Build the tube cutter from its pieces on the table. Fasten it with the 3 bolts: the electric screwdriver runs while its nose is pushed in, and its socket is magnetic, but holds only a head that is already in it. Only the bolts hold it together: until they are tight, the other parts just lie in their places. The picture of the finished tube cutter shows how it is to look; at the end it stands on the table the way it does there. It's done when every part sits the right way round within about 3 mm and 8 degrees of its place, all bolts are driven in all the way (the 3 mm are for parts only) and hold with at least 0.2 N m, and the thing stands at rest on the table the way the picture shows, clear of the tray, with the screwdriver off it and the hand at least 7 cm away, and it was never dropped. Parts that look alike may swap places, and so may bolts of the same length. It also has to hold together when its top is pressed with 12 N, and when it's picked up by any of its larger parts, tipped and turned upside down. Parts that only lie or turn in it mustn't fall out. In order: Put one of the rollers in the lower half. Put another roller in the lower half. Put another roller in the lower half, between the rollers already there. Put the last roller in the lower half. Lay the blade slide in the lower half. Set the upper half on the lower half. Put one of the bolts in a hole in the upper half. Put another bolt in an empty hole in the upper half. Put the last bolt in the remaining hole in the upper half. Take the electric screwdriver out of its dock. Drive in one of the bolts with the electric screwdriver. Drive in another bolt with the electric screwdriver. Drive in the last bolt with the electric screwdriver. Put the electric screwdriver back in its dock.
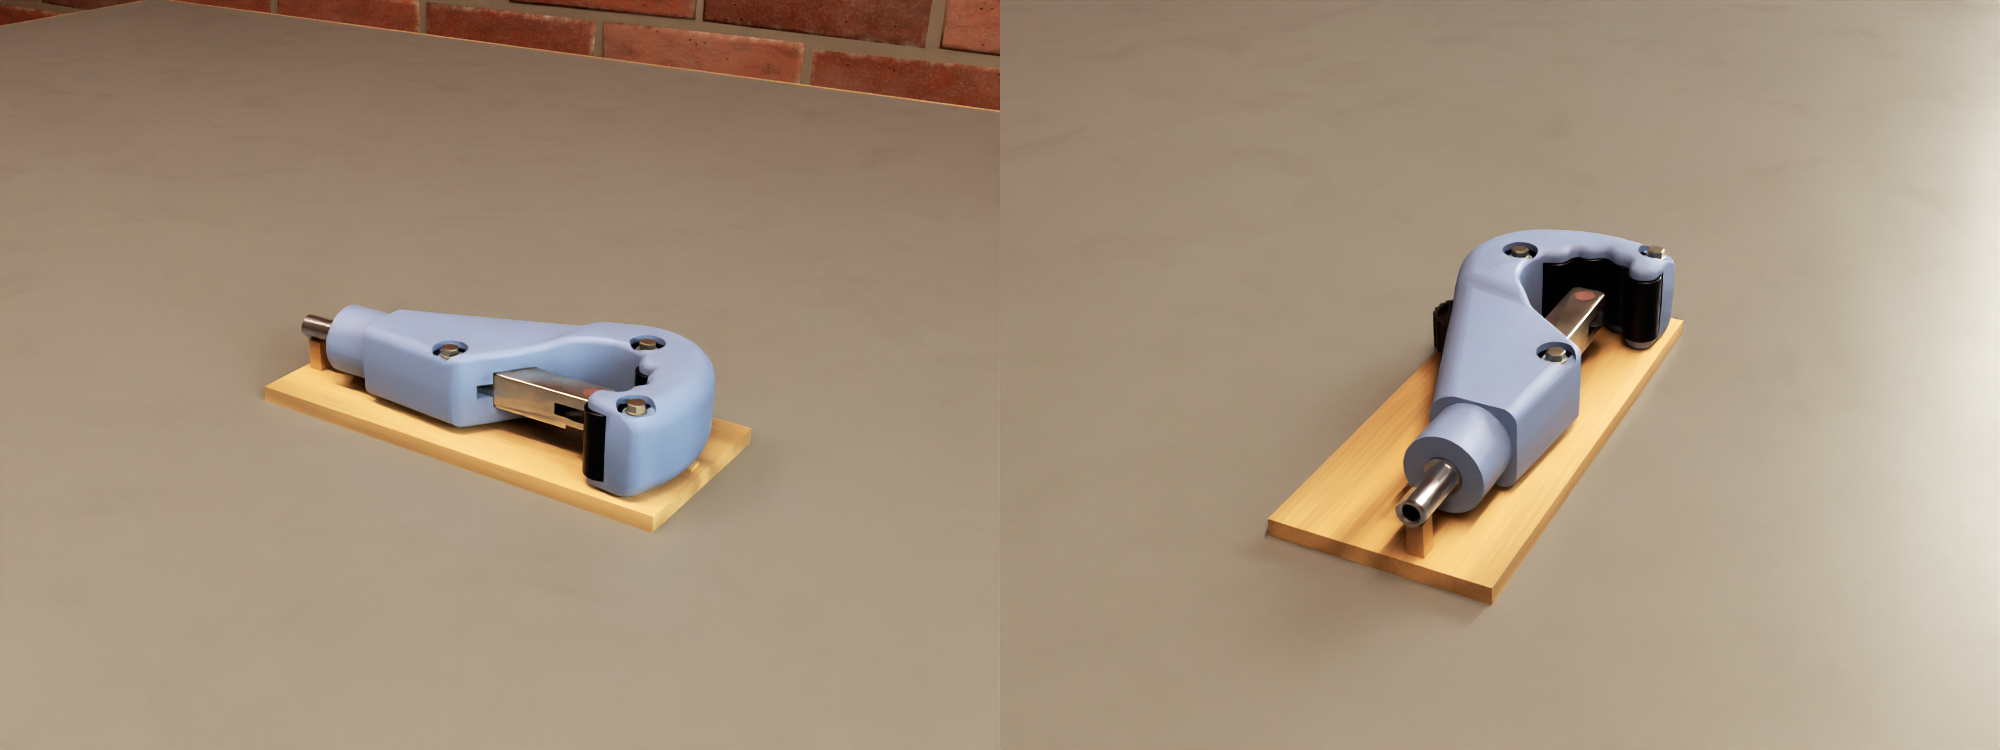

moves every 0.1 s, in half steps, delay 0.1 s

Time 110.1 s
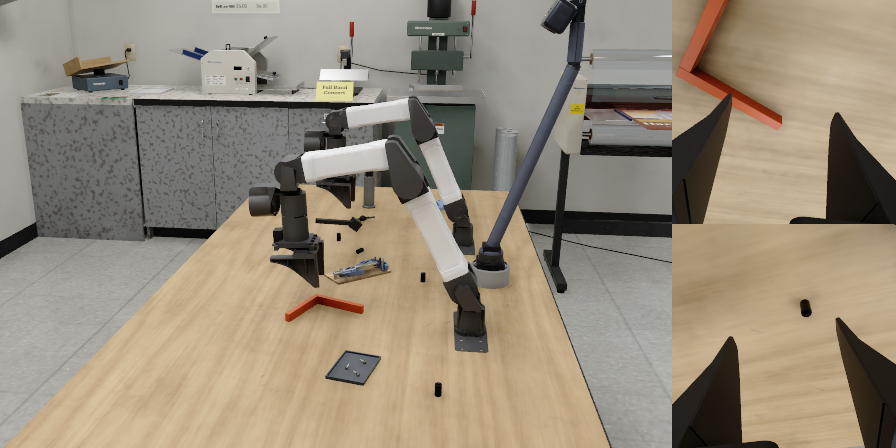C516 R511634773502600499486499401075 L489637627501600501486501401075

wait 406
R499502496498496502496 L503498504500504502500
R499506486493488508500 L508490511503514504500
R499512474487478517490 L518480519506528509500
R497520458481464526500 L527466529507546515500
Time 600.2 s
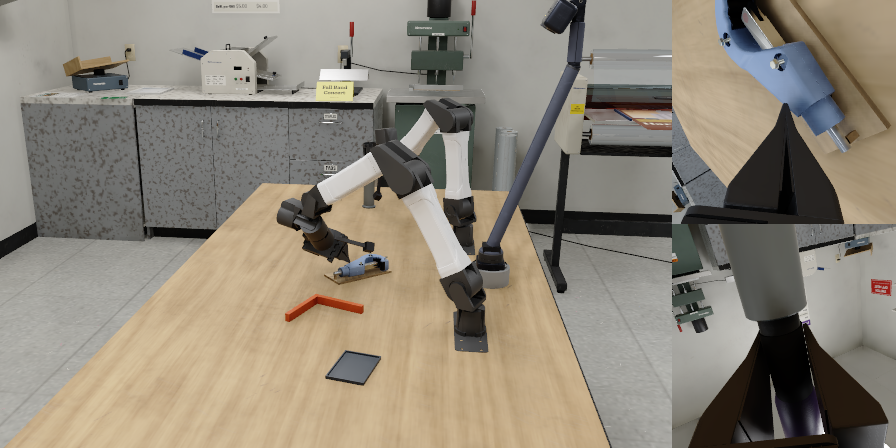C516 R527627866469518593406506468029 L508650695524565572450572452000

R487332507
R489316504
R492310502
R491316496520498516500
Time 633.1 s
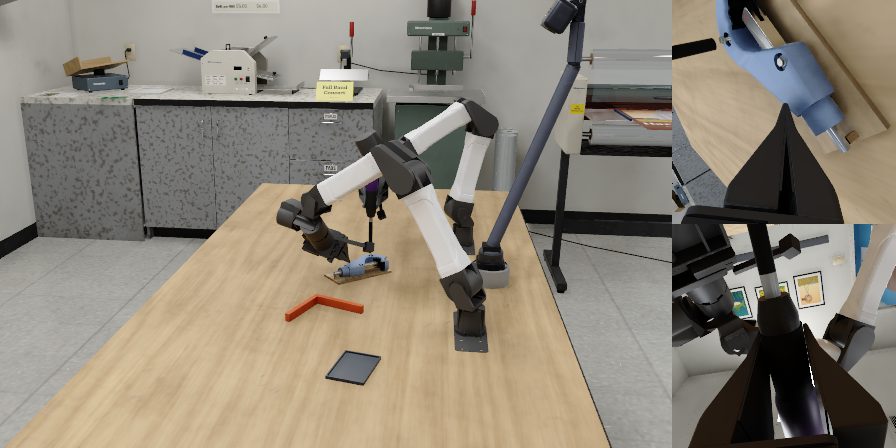C516 R521617707487516402599502487029 L508650695525565572450572452000

R496494493
R497496495498496509500
R499500496499498504500
R500506498
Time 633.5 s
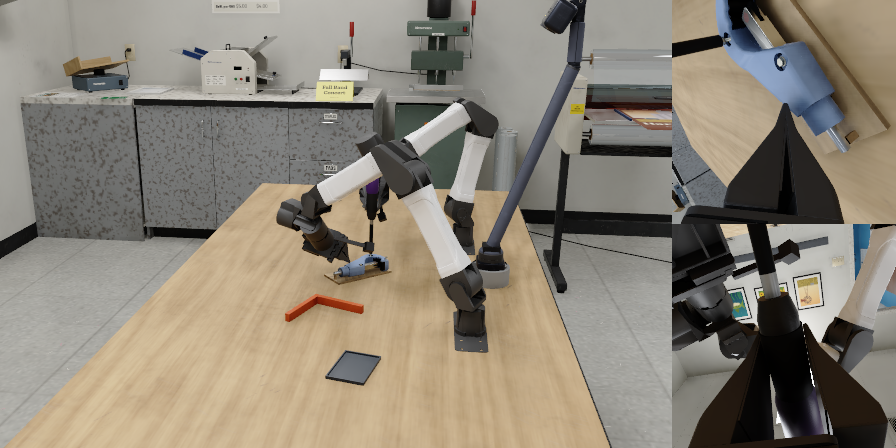C516 R522618706487516402599503487029 L508650695525565572450572452000

R500510498500500500500
R500514498502500498500
R500516500
hold
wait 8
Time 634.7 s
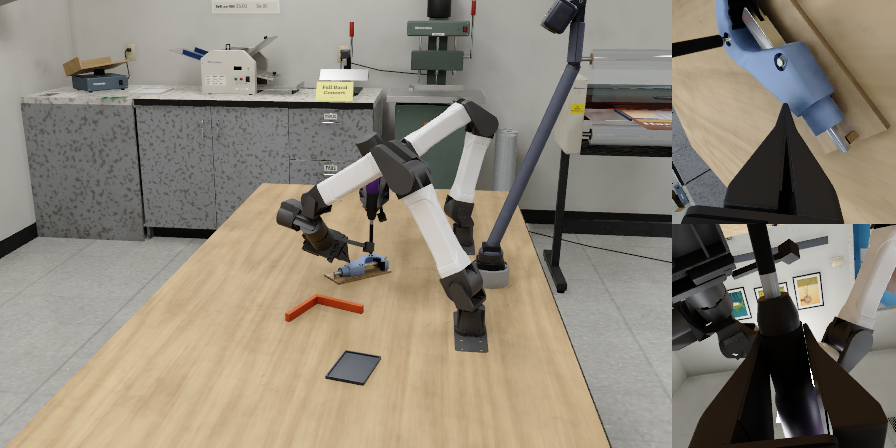C516 R522618707487516402599502487029 L508650695525565572450572452000

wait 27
R498512500502502500500
R491502504501502504500
R485496507502504508500
R485494507
R483494508
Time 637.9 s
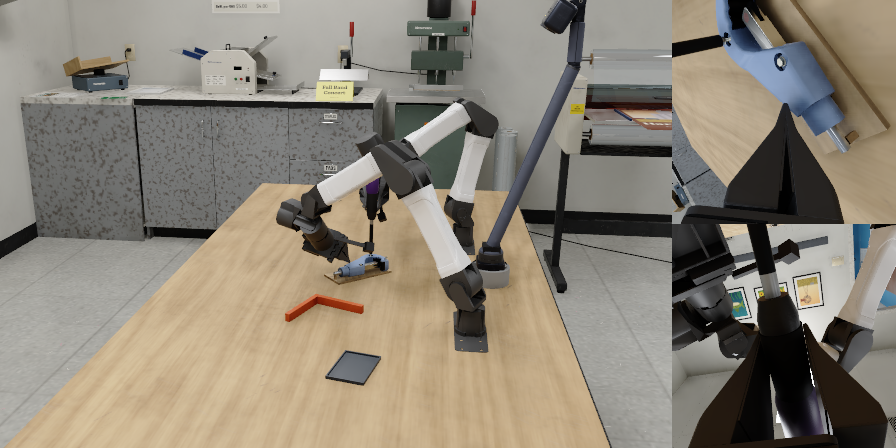C516 R521618707486516402599503486029 L508650695525565572450572452000

R483492508
R483492506499504506500
R483494508
R485498507501504504500
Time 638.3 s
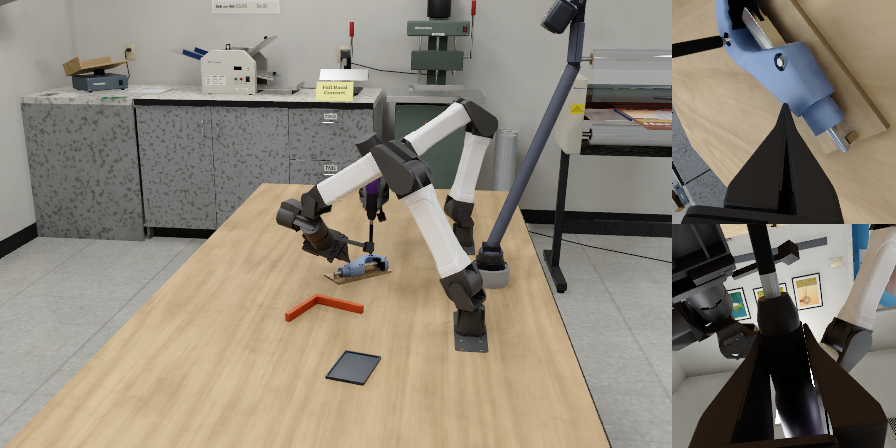C516 R521618707486516402599503487029 L508650695525565572450572452000

R489504504500502502500
R493506504500502498500
hold
hold
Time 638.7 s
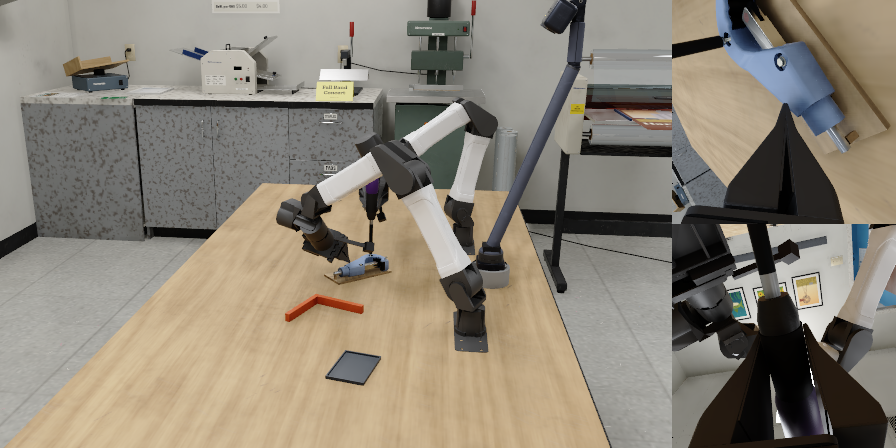C516 R521618707487516402599502487029 L508650695525565572450572452000

hold
hold
hold
hold
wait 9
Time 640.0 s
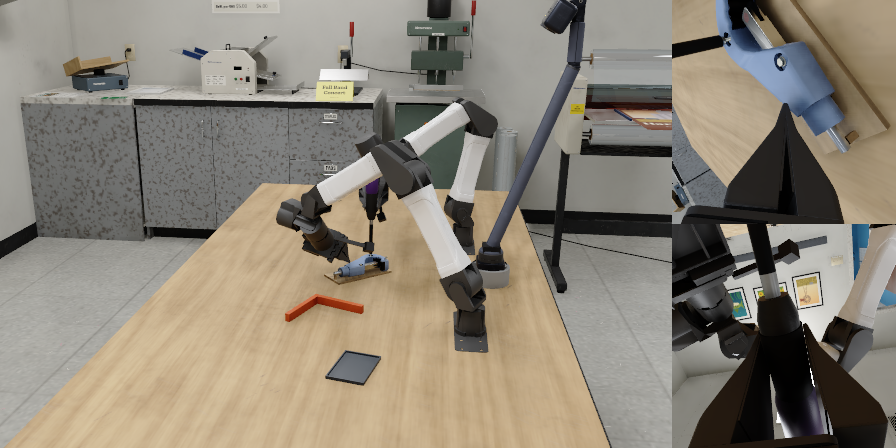C516 R521618707487516402599502487029 L508650695525565572450572452000

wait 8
R493506504
hold
hold
hold
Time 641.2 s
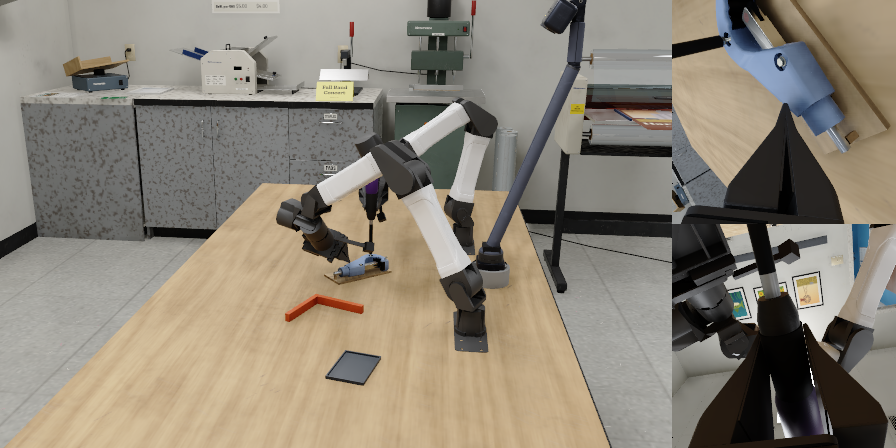C516 R521618707487516402599502487029 L508650695525565572450572452000

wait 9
R495514505503504495500
R497524505504504489500
R502538508507506482500
R506554509509508474500
R513568512512510469500
R519580512513510465500
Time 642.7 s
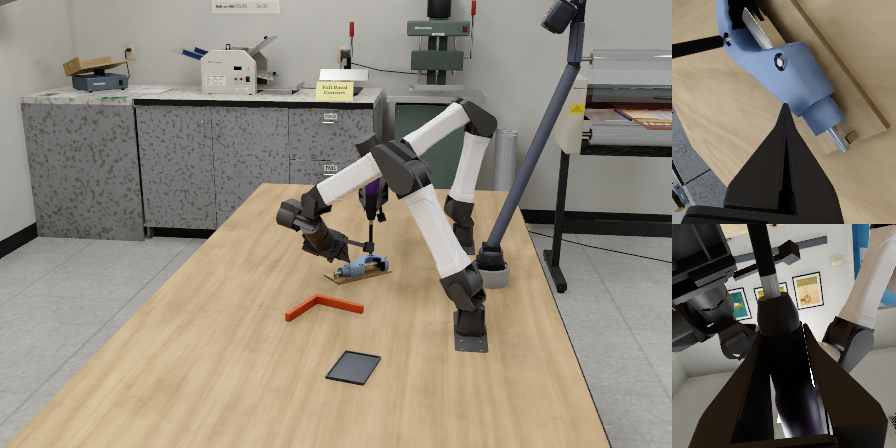C516 R521619707487516402599501486029 L508650695525565572450572452000

R523586512515510464500
R527586511513508465500
R529586510
R527586511
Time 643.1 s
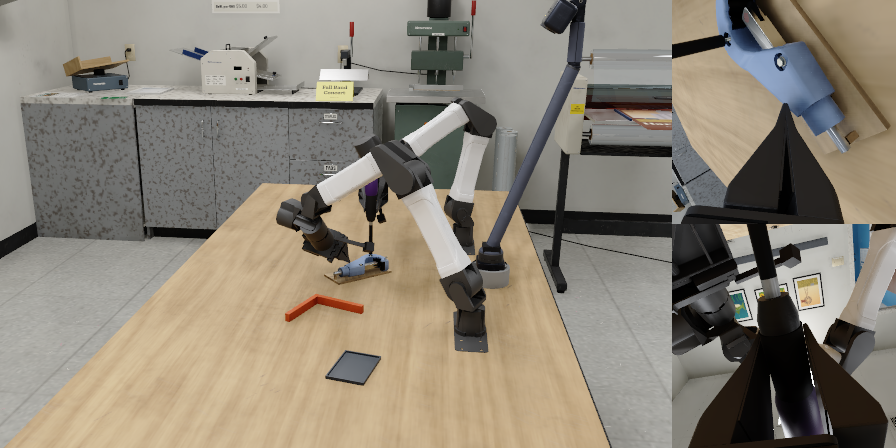C516 R521620707487517402599501487029 L508650695525564572450572452000

R527586511515508462500
hold
hold
hold
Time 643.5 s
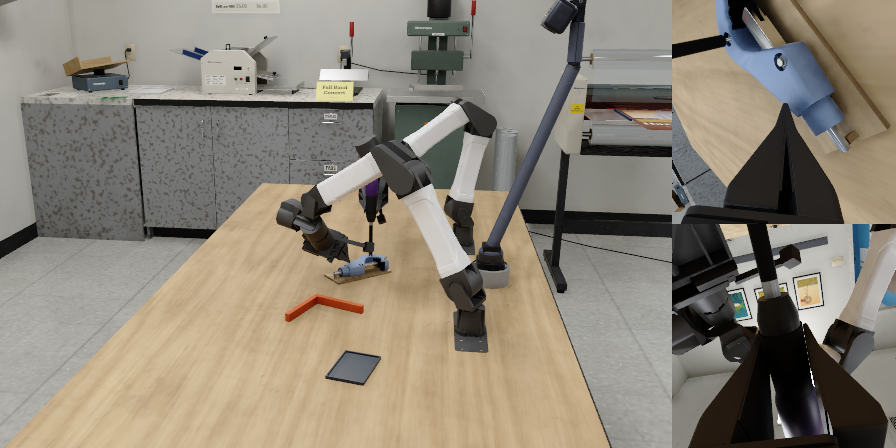C516 R521620707487517402599501487029 L508650695525564572450572452000

hold
hold
R527584511
hold
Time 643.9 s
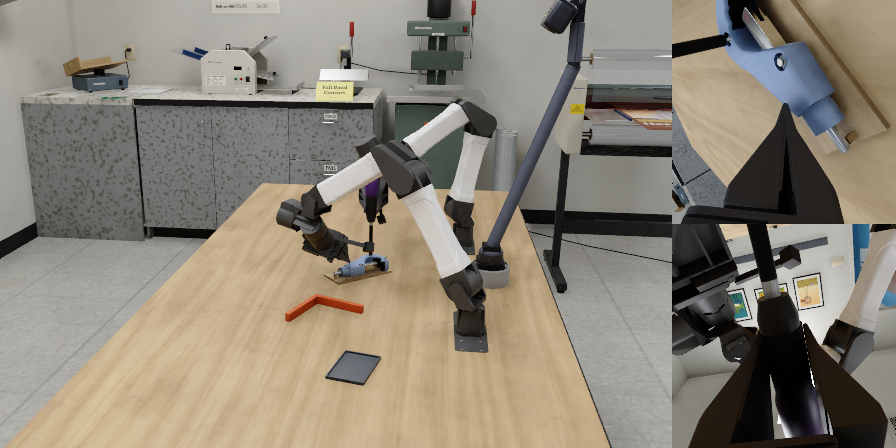C516 R521621707487517402599501487029 L508650695525564572450572452000

hold
R527586511
hold
hold
